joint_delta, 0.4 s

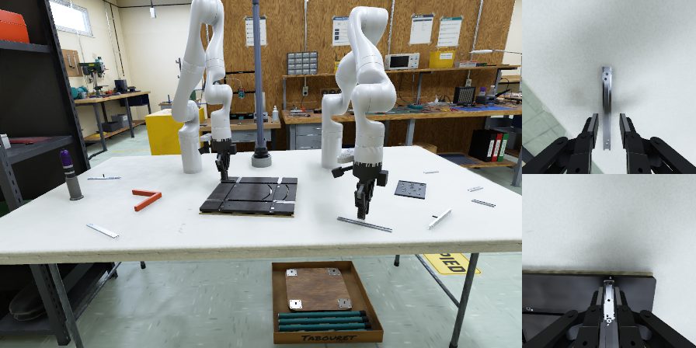R joints 58 27 20 137 -24 16 65, 284 -143 56, 6 0 -100, -99 14 -6, 13. L joints -3 50 -10 81 10 50 113, 617 306 51, 0 0 -100, -85 53 0, 30. Camera 1373 41 430, -94 -3 -33, -2 100 -4

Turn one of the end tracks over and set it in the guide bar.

R492504493502497493505495 L500505500500501495500500
